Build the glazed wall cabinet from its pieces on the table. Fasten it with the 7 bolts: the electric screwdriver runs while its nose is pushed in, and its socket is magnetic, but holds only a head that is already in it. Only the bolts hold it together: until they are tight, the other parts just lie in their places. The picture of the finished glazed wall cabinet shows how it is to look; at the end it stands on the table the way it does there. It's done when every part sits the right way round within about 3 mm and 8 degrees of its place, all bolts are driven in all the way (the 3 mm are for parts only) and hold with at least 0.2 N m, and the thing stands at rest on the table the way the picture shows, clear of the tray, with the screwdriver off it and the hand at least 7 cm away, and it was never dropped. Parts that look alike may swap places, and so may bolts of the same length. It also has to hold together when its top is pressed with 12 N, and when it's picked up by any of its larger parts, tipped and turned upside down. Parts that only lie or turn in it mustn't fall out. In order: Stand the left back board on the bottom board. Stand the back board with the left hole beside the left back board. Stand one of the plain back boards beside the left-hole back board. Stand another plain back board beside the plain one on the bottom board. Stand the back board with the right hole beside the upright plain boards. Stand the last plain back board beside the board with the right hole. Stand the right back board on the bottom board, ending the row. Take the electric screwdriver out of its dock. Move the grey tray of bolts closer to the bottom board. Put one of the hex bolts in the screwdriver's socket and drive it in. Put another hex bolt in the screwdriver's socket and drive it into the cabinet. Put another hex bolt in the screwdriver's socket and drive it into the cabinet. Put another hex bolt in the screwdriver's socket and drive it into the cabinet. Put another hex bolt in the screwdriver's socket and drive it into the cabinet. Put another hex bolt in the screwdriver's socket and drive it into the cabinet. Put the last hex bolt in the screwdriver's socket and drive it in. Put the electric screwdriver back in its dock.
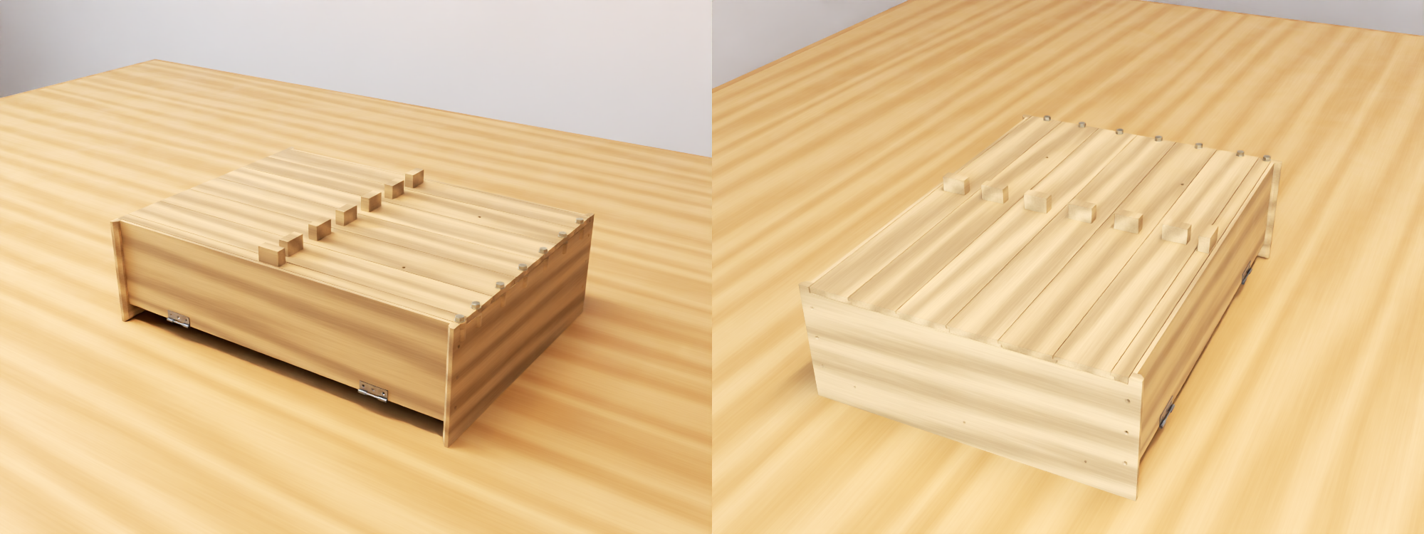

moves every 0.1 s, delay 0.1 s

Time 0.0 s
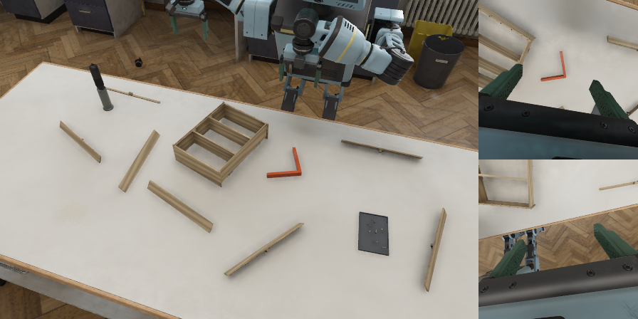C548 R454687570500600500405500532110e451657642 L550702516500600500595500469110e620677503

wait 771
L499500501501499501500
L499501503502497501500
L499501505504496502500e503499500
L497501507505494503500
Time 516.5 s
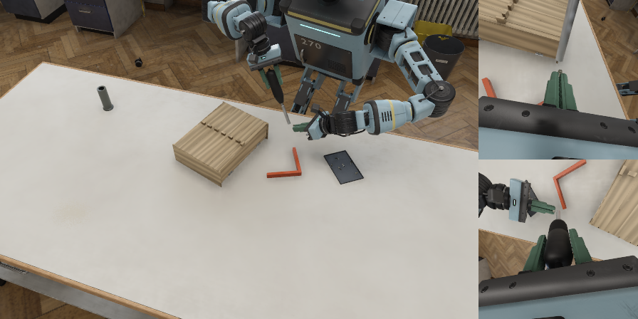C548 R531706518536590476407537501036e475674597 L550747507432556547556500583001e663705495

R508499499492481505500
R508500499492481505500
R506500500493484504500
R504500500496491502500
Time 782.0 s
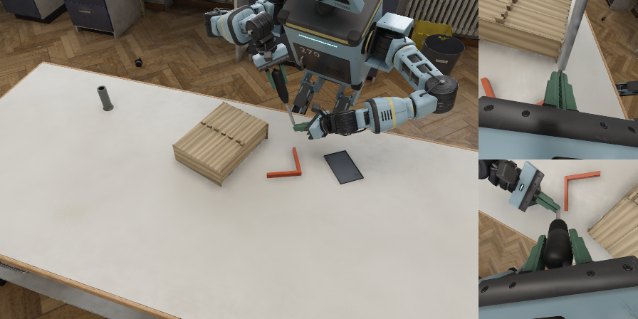C548 R535706518535591476408528471036e478687591 L551747507431556546556500583001e663699493

R500499500
R500500500500500500500
hold
R501500500
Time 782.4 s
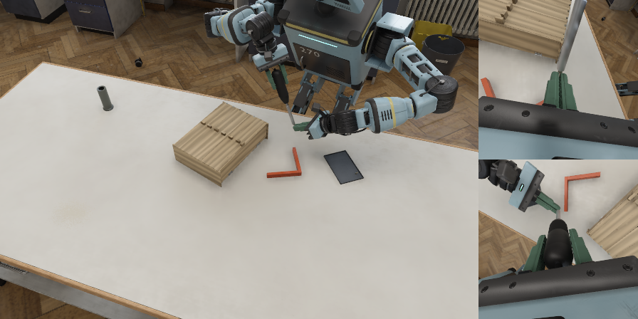C548 R535707518535591476408527471036e478687591 L551747507431556546556500583001e663699493

R501500499
R501501499500501499500
R500501499502505499500
R500500500505513497500e500495502 L499499500500499500500
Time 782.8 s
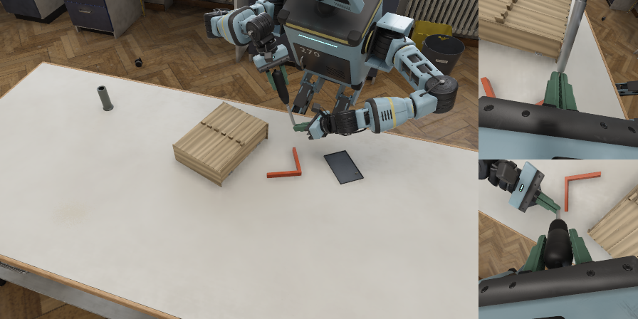C548 R536707518535591476408528473036e478687591 L551748507432556546556500583001e663699493

R500500500508521495500
R501500501509525493500
R500500500509525493500
R500501500509525493500
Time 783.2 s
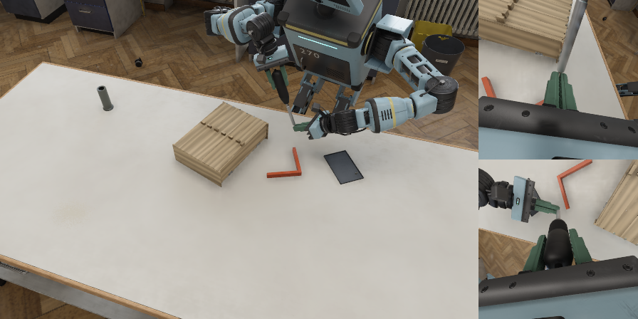C548 R536707518534591476407537506036e478685591 L551748507431557546555500583001e663699493

R501501500508522494500 L500499501
R501500500503509498500
R501500500499497501500
R500500500501504499500e500497501
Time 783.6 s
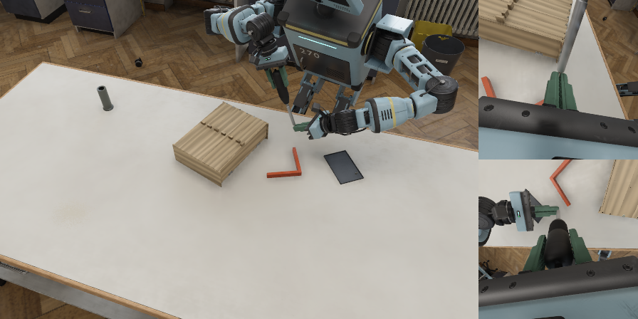C548 R536707518534591476413541529036e478685592 L551748507431557545555500583001e663699493

R500501500506517495500
R500500500509524494500
R501500500509525494500
R501500499509525493500
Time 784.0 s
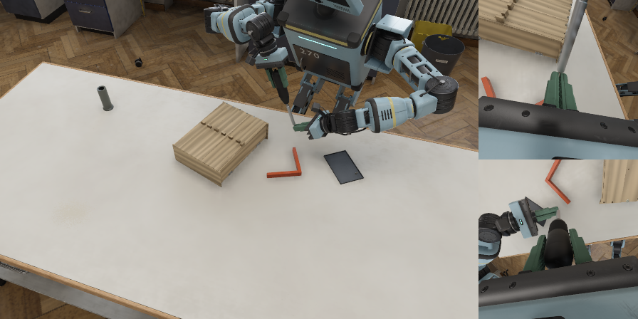C548 R536707518534591476427542553036e477684592 L551747507431557545555500583001e663699493

R500500499509525493500e500494501
R500500500509525493500
R500500500508522494500
R500501500503508498500
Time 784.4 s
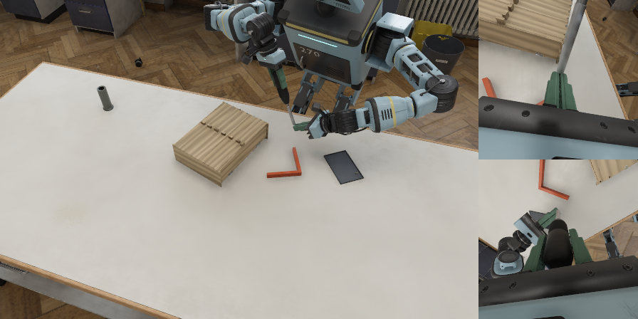C548 R536707518534591476456538581036e477681593 L551747507431556546556501583001e663698494

R500498499497494502500
R500499500495488503500
R500499500495488503500
R500499500496491502500
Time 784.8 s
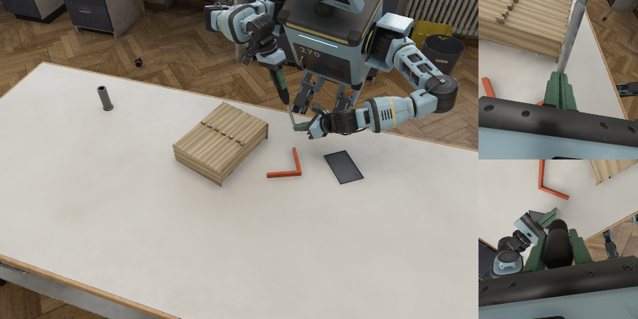C548 R536707518535591476450539577036e478682593 L551747507431556546555500583001e663698494

R500498500498495501500
hold
hold
hold
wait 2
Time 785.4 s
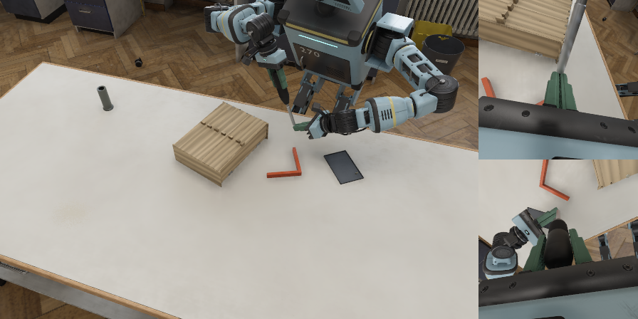C548 R536707518535591476444540573036e478683592 L551747507431556546555500583001e663698494

hold
hold
L500500500
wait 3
R500498501
hold
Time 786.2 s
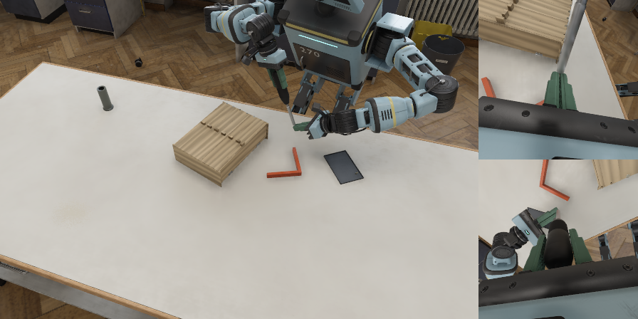C548 R536707518534591476444540573036e478683592 L551747507431556546555500583001e663698494

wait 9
R500498500
hold
R500498501
R500498501
hold
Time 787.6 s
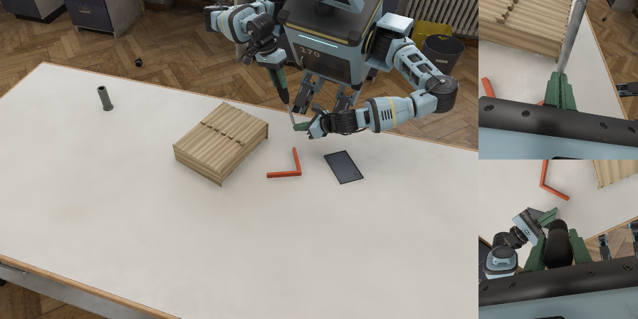C548 R536707518534591476444540573036e478682592 L551747507431556546556500583001e663698494

hold
hold
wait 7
L500501500500500500515
L500501500500500500508
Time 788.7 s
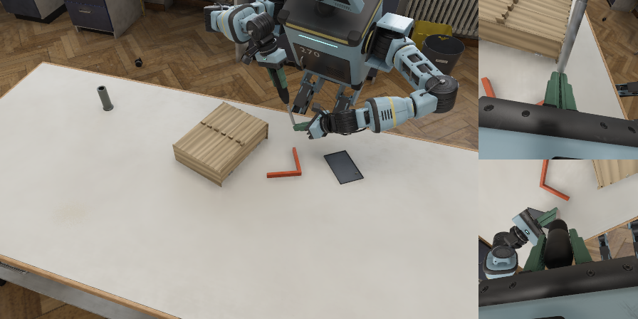C548 R536707518534591476444540573036e477682592 L551747507431556546556500583001e663698494

hold
hold
R499498500 L500499500
R498495501 L504496498
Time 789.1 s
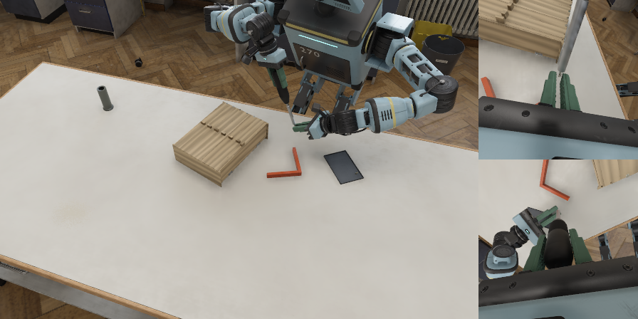C548 R536707518535591476444540573036e477682592 L551748507431556546555500583008e663699494

R497491503 L508492495
R492488507501499503500e500489505 L500491494499501498500
R486487511502497507500 L486492495498501497503
R481493513504494511500 L469496501497501496503
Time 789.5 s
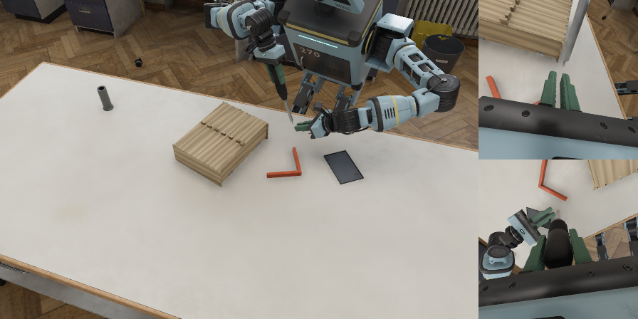C548 R533703520532592478442537572036e477680594 L551745505433558546556500583008e664697494

R478501514506492513500 L458502506497501495496e452488495
R477506515508490515500 L452505508497502495500
R476507516509490516500 L450506507496502496491
R480508515508491514500 L453508507497501495500
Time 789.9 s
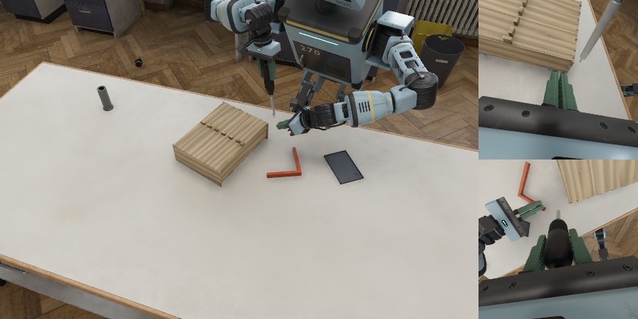C548 R523704526514599490427517566036e478674595 L533745508438565545558500581000e645693492

R485505512506493510500 L455504507497501496500e448493508
R491508507504496506500 L463505507497501497500
R496510503502498503500 L472507506497500497500
R499507501 L483510503
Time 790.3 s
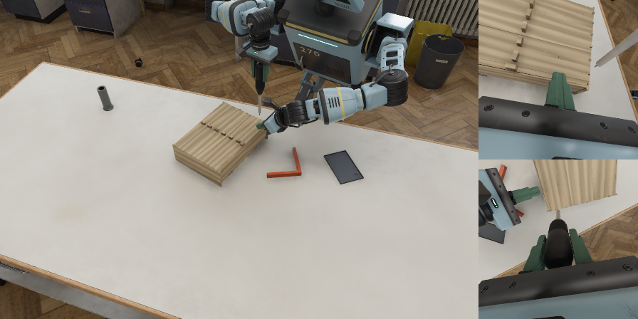C548 R517708531501600499420501561036e479674594 L515748510443570543560500580000e622692495

R500506501 L494513502
R501504500 L499511500
R501502500 L500507500
L500505500
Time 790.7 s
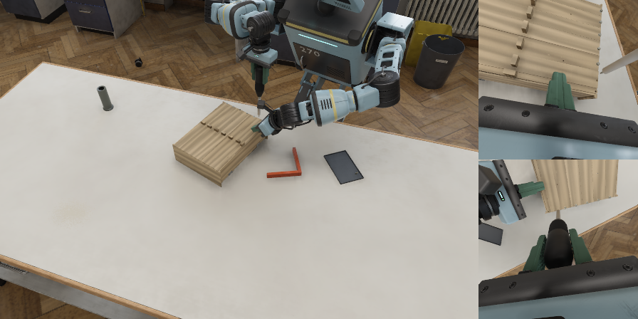C548 R518711531500600499420501560036e478676595 L512753511444571542560500580000e617694496

R500500500 L500503500
hold
R500499500
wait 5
R500499500501500501500
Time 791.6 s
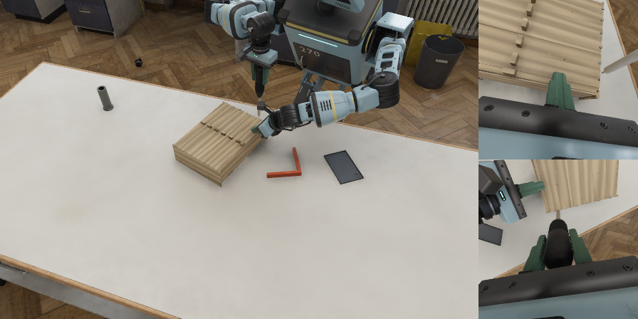C548 R518711531500600499420501560036e478676595 L512754511443571542560500580000e617695496

hold
R500499500500500500500
hold
L500500500
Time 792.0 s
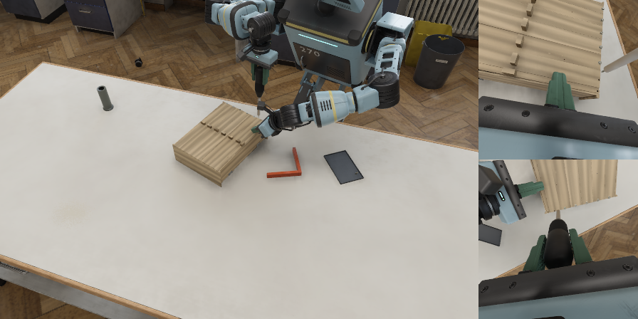C548 R517711531500600500420500560036e478676594 L512754511443571542560500580000e617695496

hold
hold
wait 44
R501499500
R502500499
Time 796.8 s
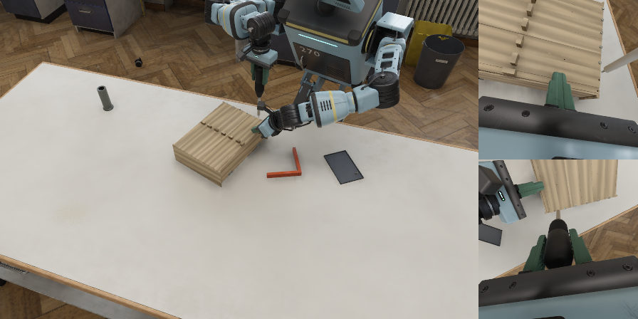C548 R517711531500600500420500560036e478676594 L512754511443571542560500580000e617695496

R504501498
R504502497
R504502497
R505502498
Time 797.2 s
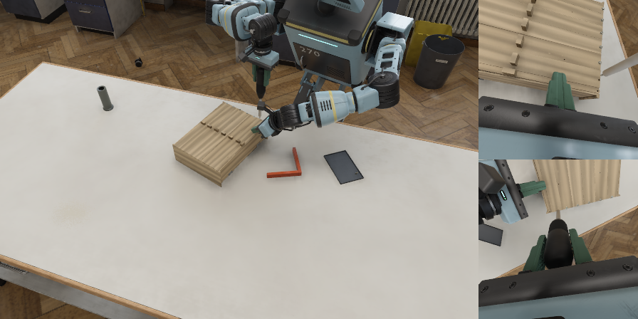C548 R519712530500600500420500560036e479676593 L512754511443571542560500580000e617695496

R504501498
hold
R500500500
hold
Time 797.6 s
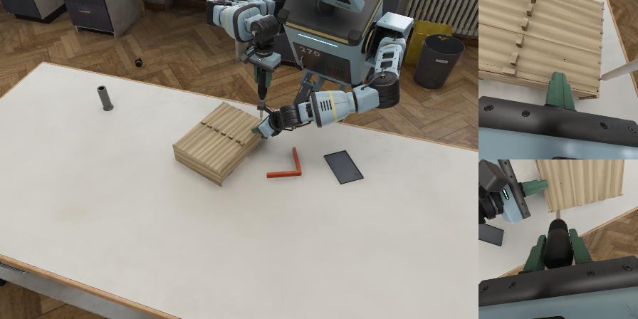C548 R520713529500600500420500560036e480676592 L512754511443571542560500580000e617695496

R500500500
hold
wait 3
R501499501
hold
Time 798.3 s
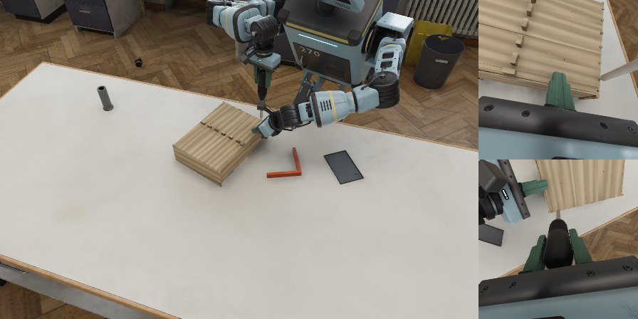C548 R520713529500600500420500560036e480677592 L512754511443571542560500580000e617695496

R499500501
hold
R499500499
hold
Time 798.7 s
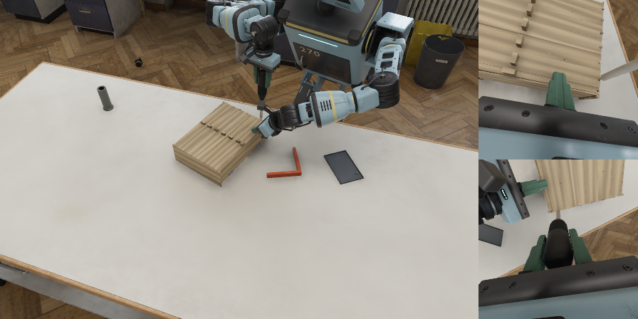C548 R520713529500600500420500560036e479677592 L512754511443571542560500580000e617695496

hold
R501500499
R502500500
hold
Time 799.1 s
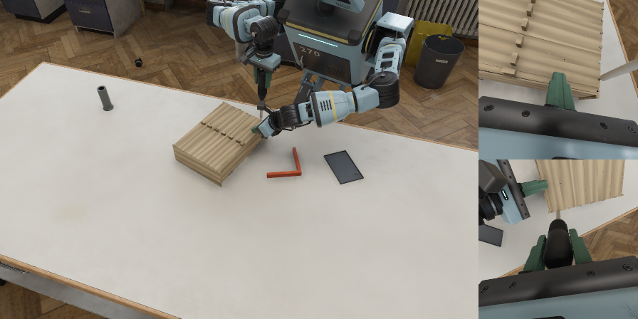C548 R520713529500600500420500560036e480677592 L512754511443571542560500580000e617695496

R499499501
R498498501
hold
hold
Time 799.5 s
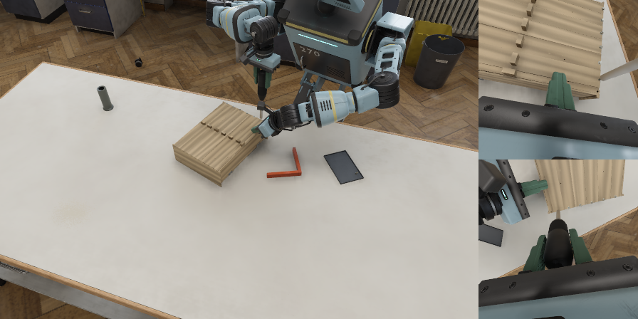C548 R520714529500600500420500560036e479677592 L512754511443571542560500580000e617695496

hold
R500499500
hold
R500500500
R500501500
R500501500
R500501499
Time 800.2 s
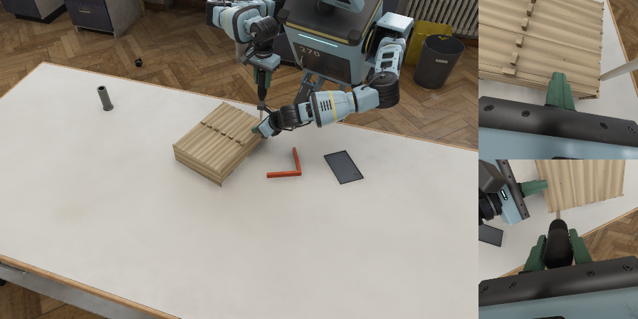C548 R520714529500600500420500560036e479677592 L512754511443571542560500580000e617695496

hold
R501500500
hold
hold
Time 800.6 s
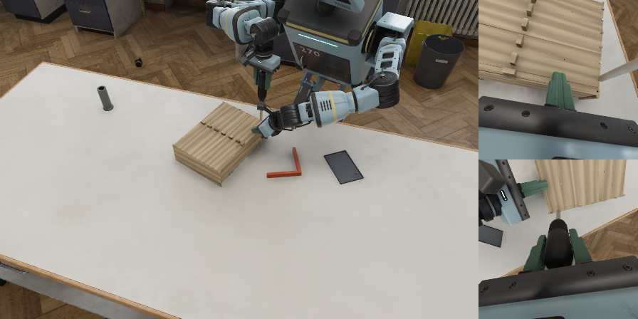C548 R520715529500600500420500560036e479678592 L512754511443571542560500580000e617695496

R500499500
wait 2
R501499501
hold
R499499501
hold
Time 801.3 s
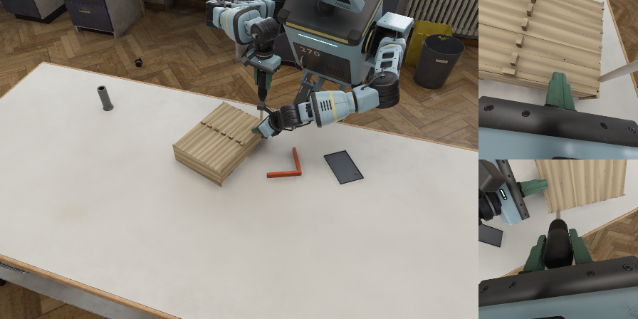C548 R520715529500600500420500560036e479678592 L512754511443571542560500580000e617695496

R499499500
R500499499
hold
R501500499
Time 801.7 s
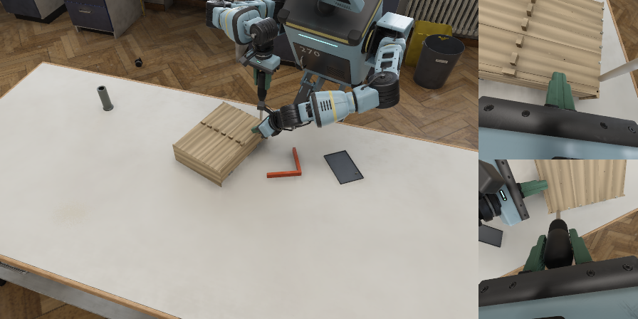C548 R520715529500600500420500560036e479678592 L512754511443571542560500580000e617695496

R502500500
hold
R499499501
hold
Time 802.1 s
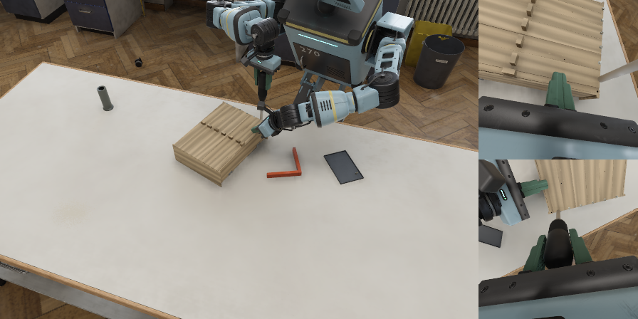C548 R520715529500600500420500560036e480678592 L512754511443571542560500580000e617695496

hold
R500500500
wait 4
R500501500
hold
hold
R501502500
Re500498501
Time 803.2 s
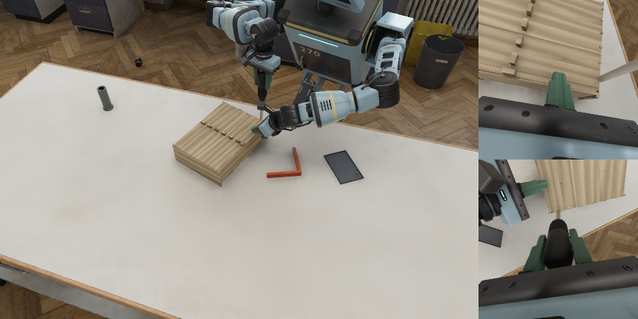C548 R520715529500600500420500560036e479678592 L512754511443571542560500580000e617695496

R500499500
hold
hold
R500499500
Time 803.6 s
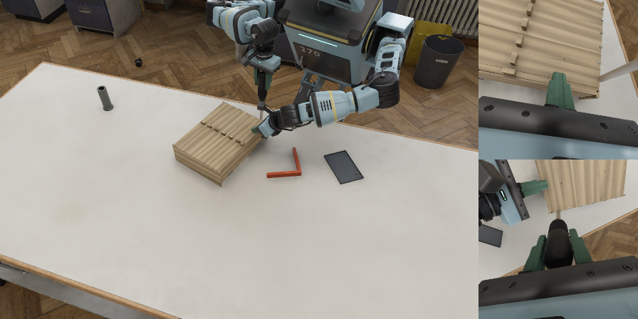C548 R520715529500600500420500560036e479677592 L512754511443571542560500580000e617695496

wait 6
R500501500
R500503500
R500504500
R500505500
hold
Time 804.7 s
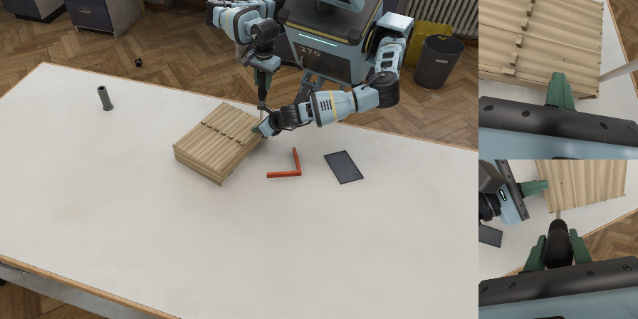C548 R520716529500600500420500560036e479678592 L512754511443571542560500580000e617695496

hold
R500504500
hold
hold
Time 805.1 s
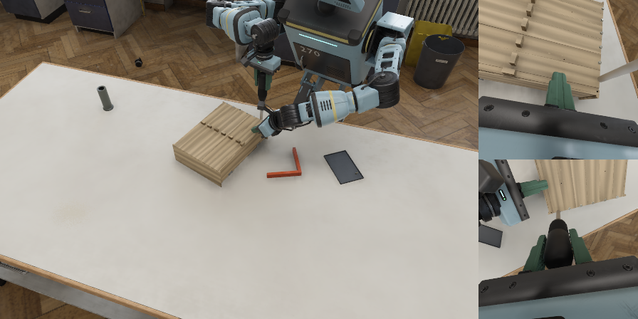C548 R520716529500600500420500560036e479678592 L512754511443571542560500580000e617695496

R500504500
R500505500
hold
hold
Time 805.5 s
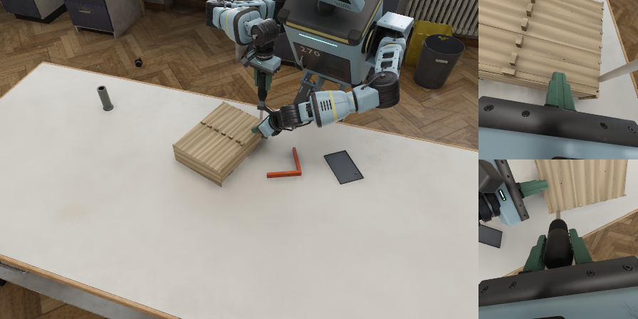C548 R520716529500600499420500560036e479678592 L512754511443571542560500580000e617695496

hold
hold
hold
R500505499
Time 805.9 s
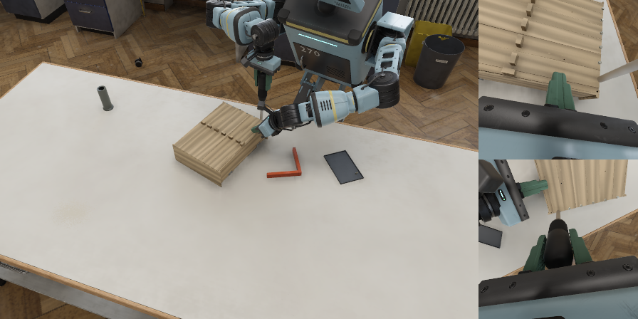C548 R520716529500600499420500560036e479678592 L512754511443571542560500580000e617695496

hold
hold
hold
hold
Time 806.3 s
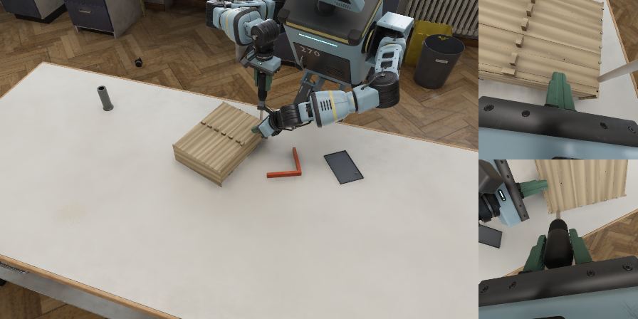C548 R520716529499600500420500560036e479678592 L512754511443571542560500580000e617695496

hold
R500505500
hold
hold
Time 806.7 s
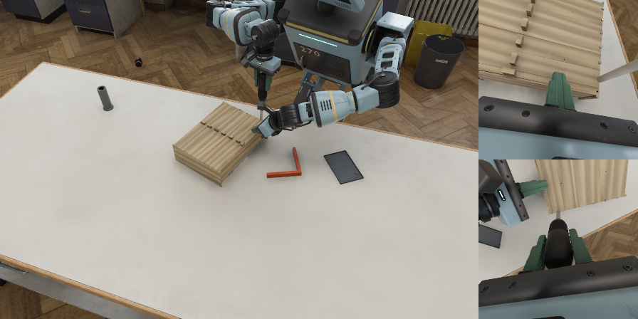C548 R520717529499600500420500560036e479678592 L512754511443571542560500580000e617695496

hold
hold
hold
hold
